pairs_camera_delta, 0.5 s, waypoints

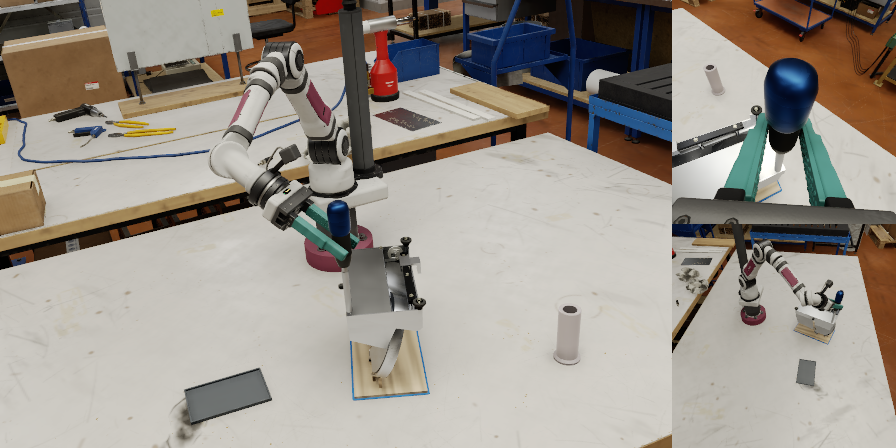R 15 36 1070, 80 59 -15, -47 44 -77, 30. Camera 818, -10 -89 -45

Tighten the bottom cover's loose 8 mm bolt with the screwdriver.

position x=+1 y=+2 z=+2 rotation rx=+0.1 ry=-0.1 rz=+0.2 grip=-30
